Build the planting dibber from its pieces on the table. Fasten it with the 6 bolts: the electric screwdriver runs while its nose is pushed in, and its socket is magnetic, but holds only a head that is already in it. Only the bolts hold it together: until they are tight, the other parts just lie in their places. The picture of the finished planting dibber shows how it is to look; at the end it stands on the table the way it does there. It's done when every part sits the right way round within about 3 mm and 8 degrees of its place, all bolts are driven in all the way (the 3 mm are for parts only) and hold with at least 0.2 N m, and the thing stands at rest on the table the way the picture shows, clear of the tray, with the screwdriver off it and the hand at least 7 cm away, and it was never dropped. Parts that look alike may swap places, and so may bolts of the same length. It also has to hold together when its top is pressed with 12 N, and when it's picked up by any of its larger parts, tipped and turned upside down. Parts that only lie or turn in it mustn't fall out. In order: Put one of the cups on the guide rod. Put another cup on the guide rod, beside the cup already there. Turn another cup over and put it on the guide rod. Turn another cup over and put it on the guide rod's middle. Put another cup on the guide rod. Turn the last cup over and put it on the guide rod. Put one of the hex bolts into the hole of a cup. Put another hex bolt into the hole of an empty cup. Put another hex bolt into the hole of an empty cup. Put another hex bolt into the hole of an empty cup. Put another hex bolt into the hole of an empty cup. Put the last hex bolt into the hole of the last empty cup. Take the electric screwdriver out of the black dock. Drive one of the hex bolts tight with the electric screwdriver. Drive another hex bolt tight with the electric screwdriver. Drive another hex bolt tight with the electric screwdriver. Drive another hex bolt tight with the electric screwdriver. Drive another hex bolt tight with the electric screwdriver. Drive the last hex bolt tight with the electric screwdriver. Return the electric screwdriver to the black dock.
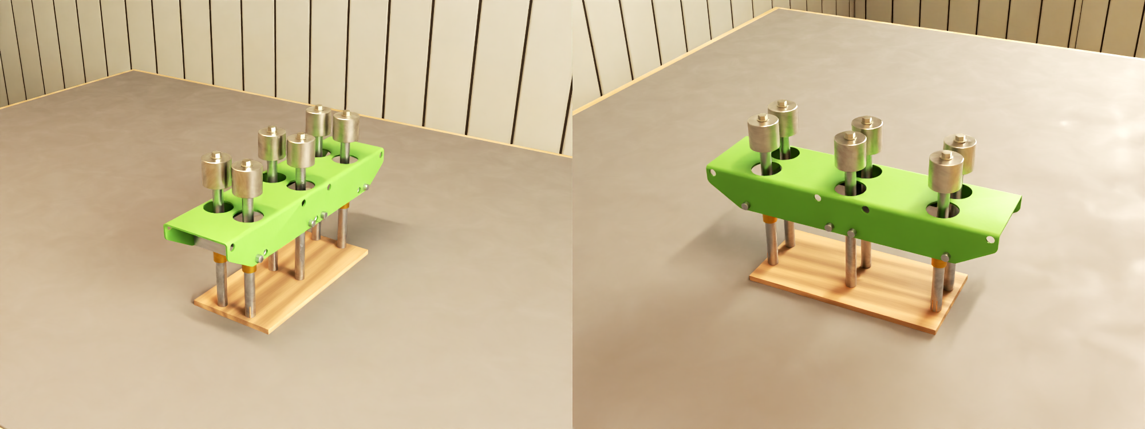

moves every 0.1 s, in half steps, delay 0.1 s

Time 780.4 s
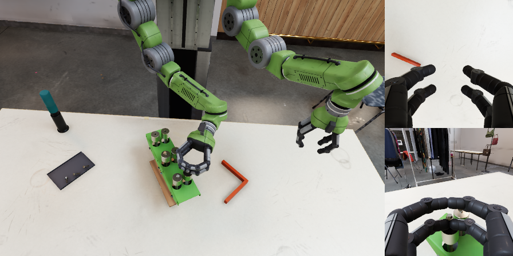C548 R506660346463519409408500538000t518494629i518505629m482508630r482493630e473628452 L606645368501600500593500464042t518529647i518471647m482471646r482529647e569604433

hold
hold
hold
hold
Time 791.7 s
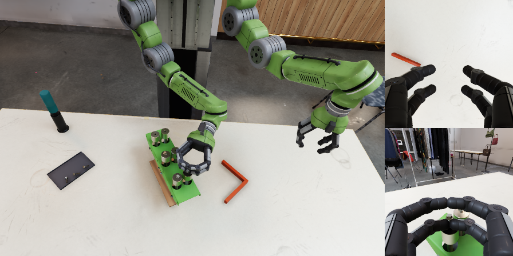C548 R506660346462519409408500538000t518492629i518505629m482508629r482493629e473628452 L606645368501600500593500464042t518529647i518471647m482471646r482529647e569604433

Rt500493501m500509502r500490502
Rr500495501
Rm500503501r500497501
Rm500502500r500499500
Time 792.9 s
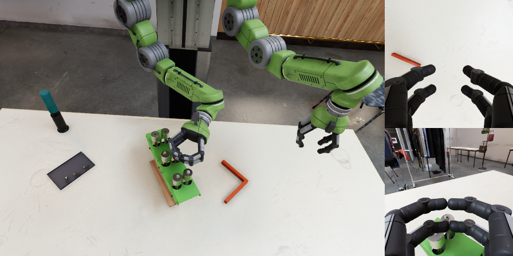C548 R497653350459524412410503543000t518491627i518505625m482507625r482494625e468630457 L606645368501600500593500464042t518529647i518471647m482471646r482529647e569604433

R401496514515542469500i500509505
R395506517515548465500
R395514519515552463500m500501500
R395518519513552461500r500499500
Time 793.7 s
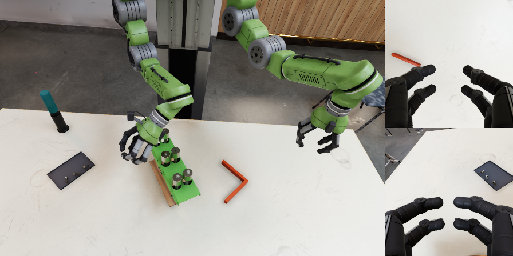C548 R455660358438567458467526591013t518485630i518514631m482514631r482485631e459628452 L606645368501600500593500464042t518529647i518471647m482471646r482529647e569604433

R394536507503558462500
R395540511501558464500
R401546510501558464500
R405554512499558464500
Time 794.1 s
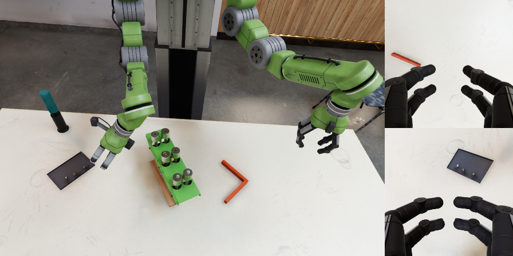C548 R433669360447584485515526595013t518485630i518514631m482514631r482485631e453627445 L606645368501600500593500464042t518529647i518471647m482471646r482529647e569604433

R407556512497560464500
R409554512495560466500
R408556510495562466500
R410558509493562466500
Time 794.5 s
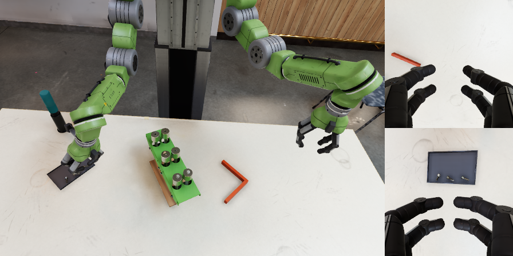C548 R414681362469595503561518577013t518485630i518514631m482514631r482485631e443625437 L606645368501600500593500464042t518529647i518471647m482471646r482529647e569604433

R417560511493558468500
R423562512492552473500
R437560513492540481500
R453556512495524488500
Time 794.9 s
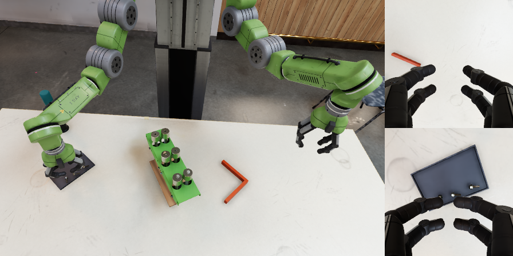C548 R397695364493599507589503545013t518485631i518514631m482514631r482485631e430621431 L606645368501600500593500464042t518529647i518471647m482471646r482529647e569604433

R473546508498510496500
R488536505498502500500
R498522504
hold
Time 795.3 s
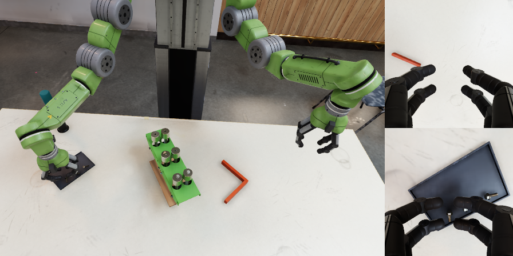C548 R392705365497600507593500538013t518485631i518514631m482514631r482485631e424619428 L606645368501600500593499464042t518529647i518471647m482471646r482529647e569604433

hold
R500498502
hold
hold
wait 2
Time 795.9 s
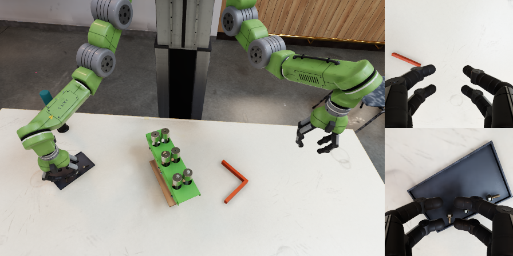C548 R392705365497600506592501538013t518485631i518514631m482514631r482485631e424619428 L606645368501600500593500464042t518529647i518471647m482471646r482529647e569604433

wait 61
R500504502
R502510502
R502514502
R502516502
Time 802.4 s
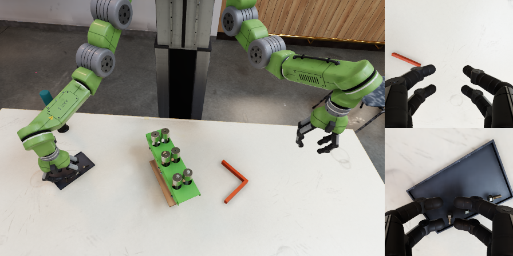C548 R392706365497600506592501538013t518485631i518514631m482514631r482485631e424618427 L606645368501600500593500464042t518529647i518471647m482471646r482529647e569604433

R502514500
R502510502
R500504502
hold
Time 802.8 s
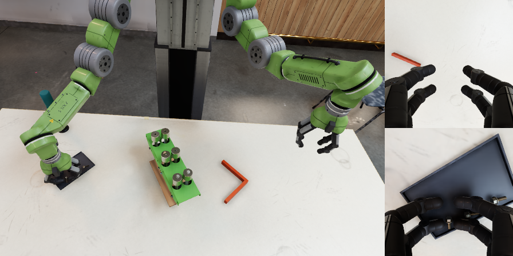C548 R392709365497600506592501538013t518485631i518514631m482514630r482486630e424617426 L606645368501600500593500464042t518529647i518471647m482471646r482529647e569604433

hold
Rt500503500i500498500m500499501r500502501
R500502502t500502499i500497498m500498499r500502499
Rt500505498i500492496m500493497r500507497
Rt500508496i500487493m500488494r500512494
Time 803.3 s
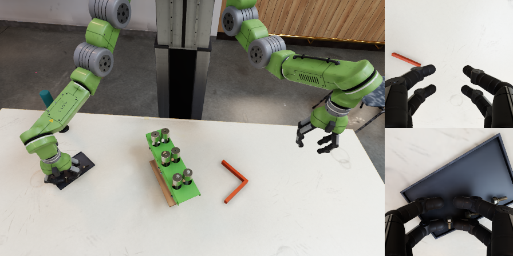C548 R392709365497600506592501538010t518487630i518513630m482513630r482487630e423617426 L606645368501600500593500464042t518529647i518471647m482471646r482529647e569604433

Rt500508496m500489494r500512494
Rt500505498i500494498m500493498r500507497
Rt500504498i500495498m500491496r500508496
Ri500494497r500509495
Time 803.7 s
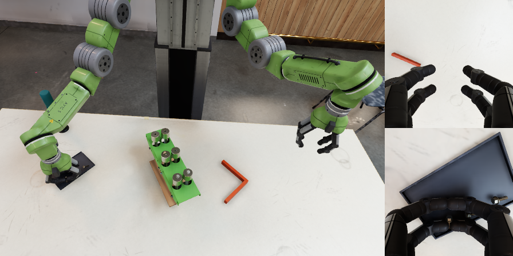C548 R392710364497600506592501538000t518493628i518505626m482509627r482492628e423617425 L606645368501600500593500464042t518529647i518471647m482471646r482529647e569604433

Rt500504498i500493497m500490495
Rr500510495
Rt500504497i500493496
hold
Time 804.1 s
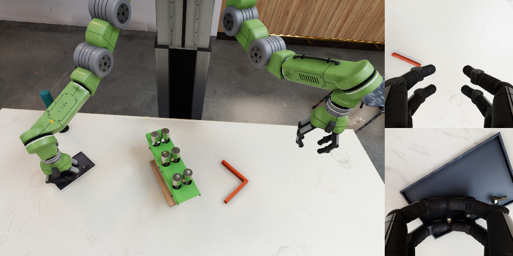C548 R392710364497600506592501538000t518493628i518505627m482508628r482492628e423617425 L606645368501600500593500464042t518529647i518471647m482471646r482529647e569604433

hold
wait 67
R500496504
R500486504
R502472504
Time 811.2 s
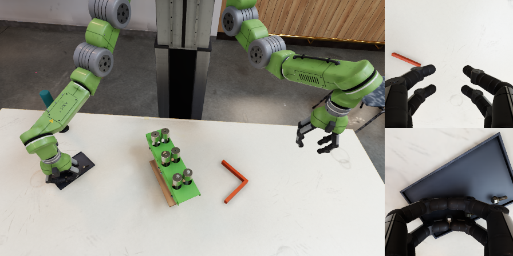C548 R392709365497600506592501538000t518493628i518505627m482508628r482492628e424617426 L606645368501600500593500464042t518529647i518471647m482471646r482529647e569604433

R506456505498498502500
R517446509497492506500
R535436511493482513500
R551432516492470521500
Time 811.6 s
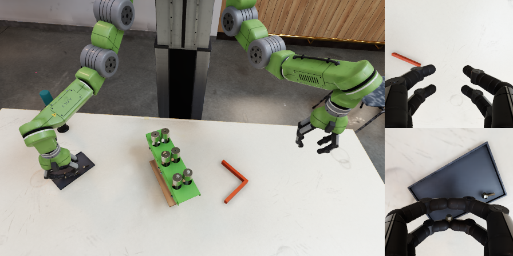C548 R394701365494600504591503540000t518493628i518505627m482508629r482492629e427622432 L605645368501600501593499464042t518529647i518471647m482471646r482529647e569604433

R568434522490456529500
R578436524489448537500
R582436523491446541500
R582436521496446545500
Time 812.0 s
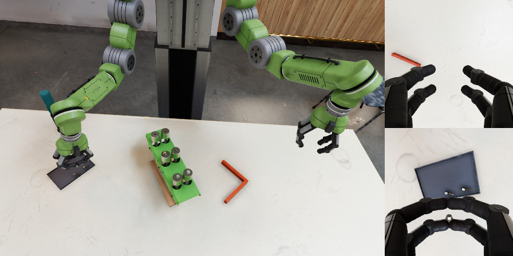C548 R407687369475596492573525564000t518493628i518505627m482508629r482492629e440630449 L606645368501600500593500464042t518529647i518471647m482471646r482529647e569604433

R584438521498448548500
R584440523502450550500
R584444525506452552500
R584448525508456553500
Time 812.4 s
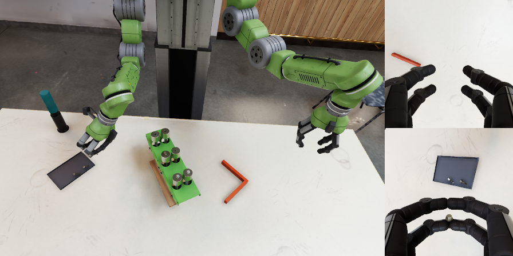C548 R424673373450583475532544584000t518493628i518505627m482508629r482492629e448633464 L606645368501600500593500464042t518529647i518471647m482471646r482529647e569604433

R588448523511458555500
R590450521513462557500
R592456520515466559500
R594460520517470559500
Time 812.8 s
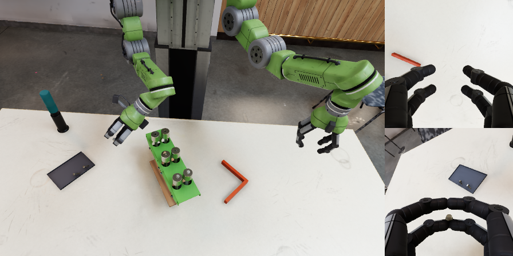C548 R442662378430560462487541590000t518493628i518505627m482508629r482492629e450632469 L606645368501600500593500464042t518529647i518471647m482471646r482529647e569604433

R594462522521474560500
R590468523521478558500
R584480523518484551500
R572494522513490539500
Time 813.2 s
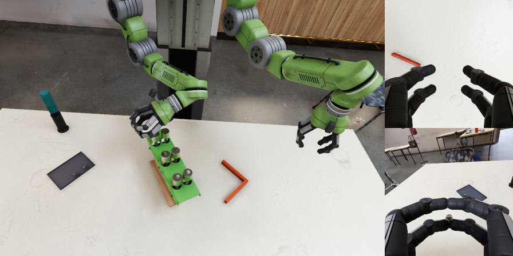C548 R461653382418533453456516588000t518493628i518505627m482508629r482493629e458630464 L606645368501600500593500464042t518529647i518471647m482471646r482529647e569604433

R558508517508494523500e543498480
R539518511505498512500r500509494
R517522507
R502520504500500502500m500490494
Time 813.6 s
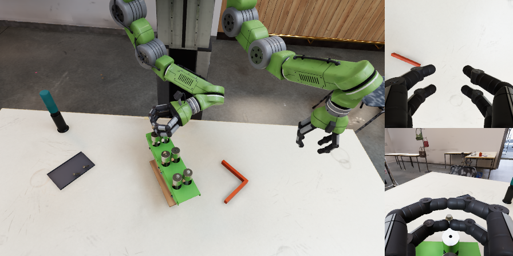C548 R474654385415519451450501587000t518493628i518505627m482508629r482493629e466630461 L606645368501600500593499464042t518529647i518471647m482471646r482529647e569604433

hold
hold
hold
hold
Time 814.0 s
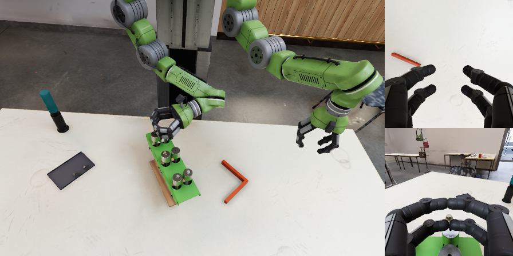C548 R475657385415519451450500587000t518493628i518505627m482508629r482493629e467630460 L606645368501600500593500464042t518529647i518471647m482471646r482529647e569604433

hold
R498500502
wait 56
R496502502
R494504502
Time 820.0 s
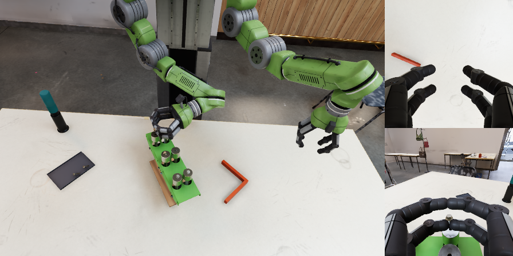C548 R475657385415519451450500587000t518493628i518505627m482508629r482493629e467630460 L606645368501600500593500464042t518529647i518471647m482471646r482529647e569604433

R494504502
R496504502
R498506502
R498506502
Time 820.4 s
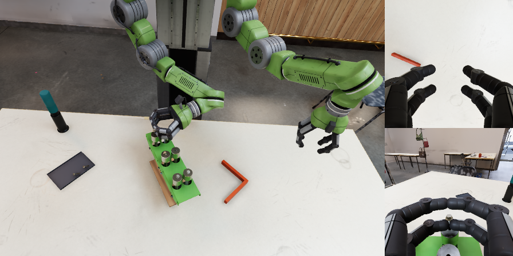C548 R474658385415519451450500587000t518493628i518505627m482508629r482493629e467630460 L606645368501600500593500464042t518529647i518471647m482471646r482529647e569604433

hold
R496502502
hold
R498500502
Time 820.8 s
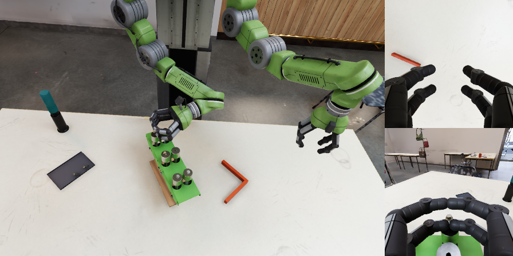C548 R474659385415519451450500587000t518493628i518505627m482508629r482493629e467630460 L606645368501600500593500464042t518529647i518471647m482471646r482529647e569604433

R500500502
R500500504
hold
R496498504
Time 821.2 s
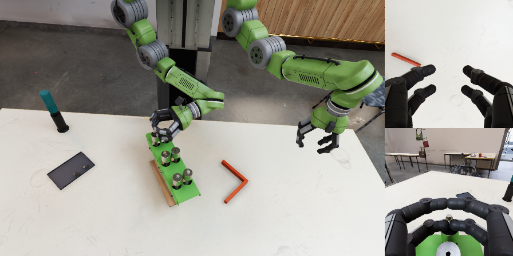C548 R474659385415519451450500587000t518493628i518505627m482508629r482493629e467630460 L606645368501600500593500464042t518529647i518471647m482471646r482529647e569604433

R496498502
hold
R498502500
hold
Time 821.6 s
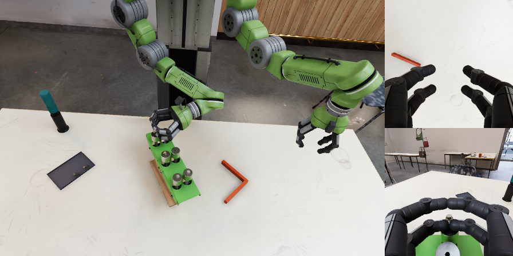C548 R474659386415519451450500587000t518493628i518505627m482508629r482493629e467630460 L606645368501600500593500464042t518529647i518471647m482471646r482529647e569604433

hold
R500500502
hold
hold
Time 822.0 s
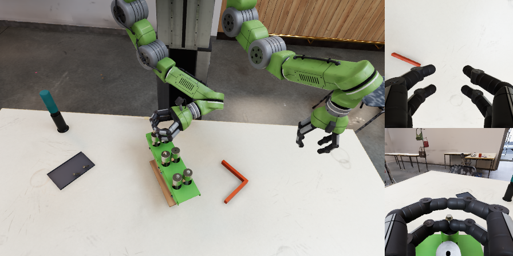C548 R474660385415519451450500587000t518493628i518505627m482508629r482493629e467630460 L606645368501600500593500464042t518529647i518471647m482471646r482529647e569604433

hold
hold
hold
hold
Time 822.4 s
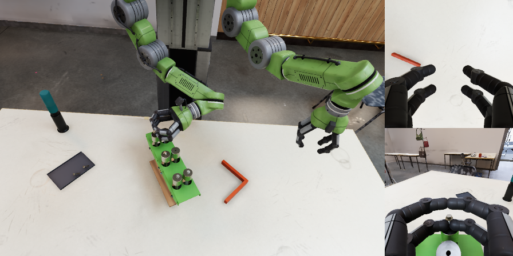C548 R474660385415519451450500587000t518493628i518505627m482508629r482493629e467630460 L606645368501600500593500464042t518529647i518471647m482471646r482529647e569604433

hold
hold
hold
hold
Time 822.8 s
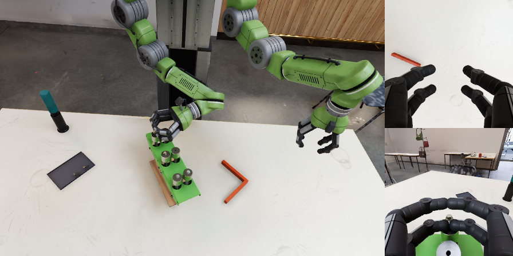C548 R474660385415519451450500587000t518493628i518505627m482508629r482493629e467630460 L606645368501600500593500464042t518529647i518471647m482471646r482529647e569604433

hold
hold
hold
hold
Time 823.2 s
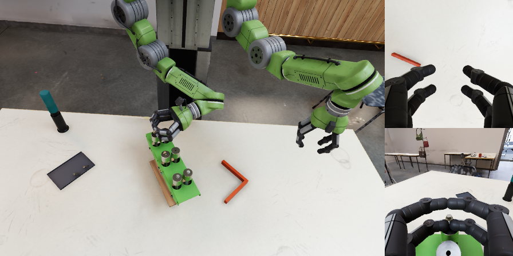C548 R474660385415519451450500587000t518493628i518505627m482508629r482493629e467630460 L606645368501600500593500464042t518529647i518471647m482471646r482529647e569604433

hold
hold
hold
hold
hold
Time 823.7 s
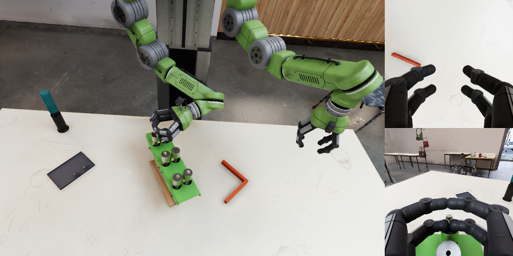C548 R474660385415519451450500587000t518493628i518505627m482508629r482493629e467630460 L606645368501600500593500464042t518529647i518471647m482471646r482529647e569604433

hold
hold
hold
hold
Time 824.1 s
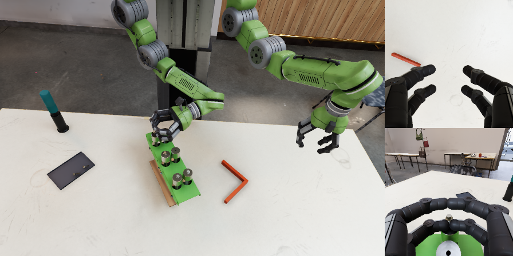C548 R474660385415519451450500587000t518493628i518505627m482508629r482493629e467630460 L606645368501600500593500464042t518529647i518471647m482471646r482529647e569604433

hold
hold
hold
hold
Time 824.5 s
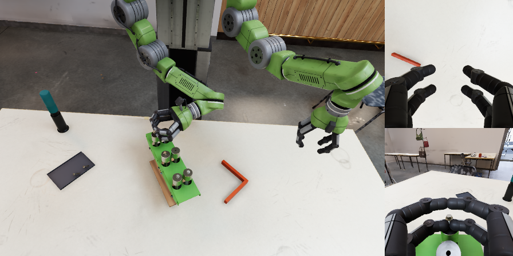C548 R474660385415519451450500587000t518493628i518505627m482508629r482493629e467630460 L606645368501600500593500464042t518529647i518471647m482471646r482529647e569604433

hold
hold
hold
hold
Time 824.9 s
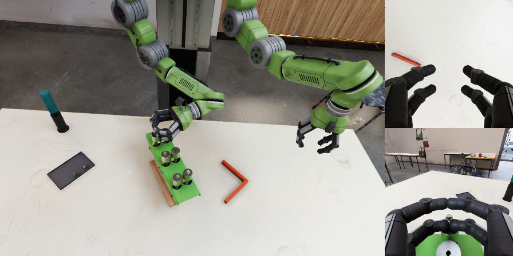C548 R474660385415519451450500587000t518493628i518505627m482508629r482493629e467630460 L606645368501600500593500464042t518529647i518471647m482471646r482529647e569604433

hold
hold
hold
hold
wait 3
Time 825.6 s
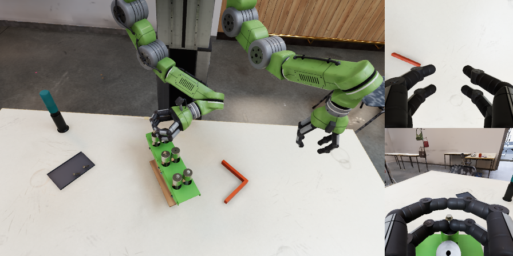C548 R474660385415519451450500587000t518493628i518505627m482508629r482493629e467630460 L606645368501600500593500464042t518529647i518471647m482471646r482529647e569604433

hold
hold
hold
hold
hold
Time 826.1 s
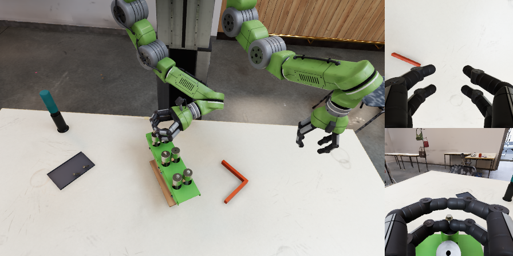C548 R474660385415519451450500587000t518493628i518505627m482508629r482493629e467630460 L606645368501600500593500464042t518529647i518471647m482471646r482529647e569604433

hold
hold
hold
hold
hold
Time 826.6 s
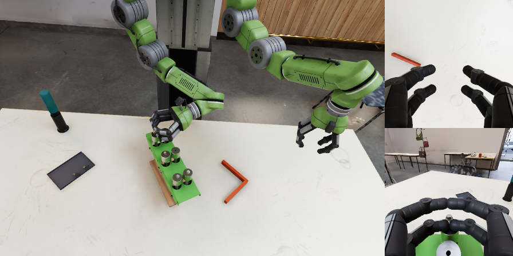C548 R474660385415519451450500587000t518493628i518505627m482508629r482493629e467630460 L606645368501600500593500464042t518529647i518471647m482471646r482529647e569604433

hold
hold
hold
hold
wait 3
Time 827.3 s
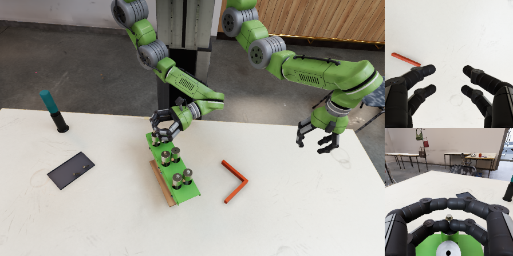C548 R474660385415519451450500587000t518493628i518505627m482508629r482493629e467630460 L606645368501600500593500464042t518529647i518471647m482471646r482529647e569604433

hold
hold
hold
hold
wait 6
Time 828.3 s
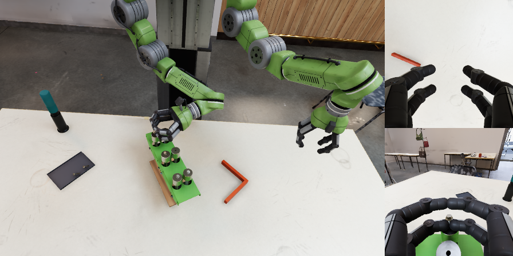C548 R474660385415519451450500587000t518493628i518505627m482508629r482493629e467630460 L606645368501600500593500464042t518529647i518471647m482471646r482529647e569604433

hold
hold
hold
hold
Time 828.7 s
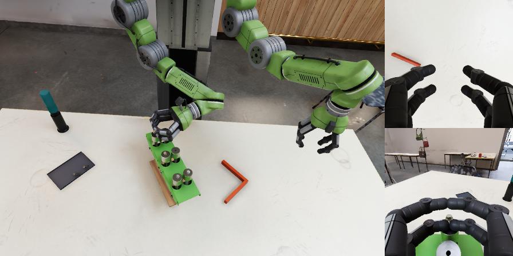C548 R474660385415519451450500587000t518493628i518505627m482508629r482493629e467630460 L606645368501600500593500464042t518529647i518471647m482471646r482529647e569604433

hold
hold
hold
hold
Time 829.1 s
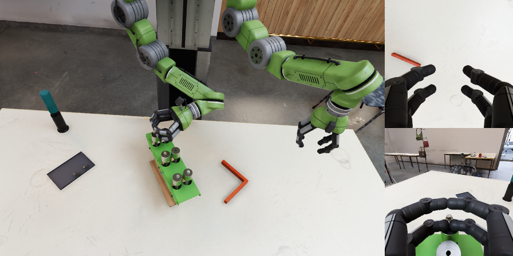C548 R474660385415519451450500587000t518493628i518505627m482508629r482493629e467630460 L606645368501600500593500464042t518529647i518471647m482471646r482529647e569604433

hold
hold
hold
hold
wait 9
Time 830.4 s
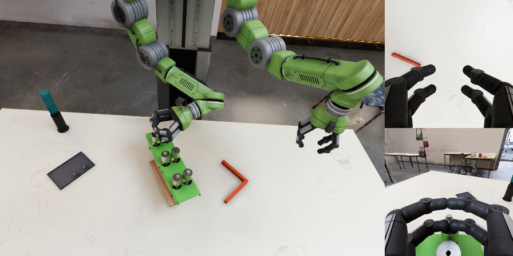C548 R474660385415519451450500587000t518493628i518505627m482508629r482493629e467630460 L606645368501600500593500464042t518529647i518471647m482471646r482529647e569604433

hold
hold
hold
hold
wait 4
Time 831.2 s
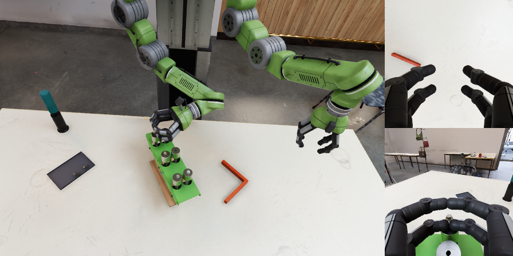C548 R474660385415519451450500587000t518493628i518505627m482508629r482493629e467630460 L606645368501600500593500464042t518529647i518471647m482471646r482529647e569604433

hold
hold
hold
hold
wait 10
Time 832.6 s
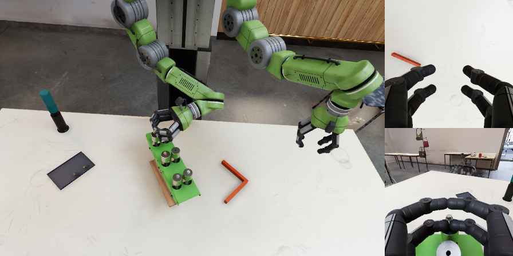C548 R474660385415519451450500587000t518493628i518505627m482508629r482493629e467630460 L606645368501600500593500464042t518529647i518471647m482471646r482529647e569604433

hold
hold
hold
hold
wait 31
